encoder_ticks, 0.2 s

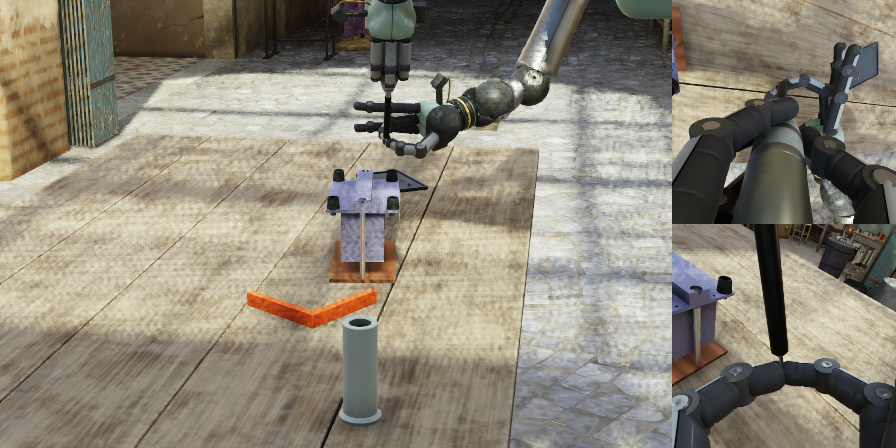R joints 29 67 -95 106 39 8 121, 483 -210 145, 76 61 -23, 65 -68 35, 0, tips 0 -8 128, 23 93 137, 0 5 130, -23 89 139. L joints 102 5 -108 100 -49 1 -73, 468 -157 275, 9 -39 -92, 16 -90 40, 24, tips 0 18 144, 23 0 145, 0 -24 146, -23 3 143. Torso joints 831. Camera 193 1647 568, 19 -94 -29, -98 -20 -1
2374,2812,972,3258,2488,2137,3421,0,0,-8,128,23,93,137,0,5,130,-23,89,139,3204,2103,819,3186,1493,2059,1212,24,0,18,144,23,0,145,0,-24,146,-23,3,143,831

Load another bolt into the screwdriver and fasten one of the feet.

2379,2812,972,3258,2477,2135,3421,0,0,-5,126,23,94,136,0,2,130,-23,88,140,3205,2103,820,3187,1492,2060,1213,10,0,0,137,23,1,145,0,2,135,-23,3,143,831
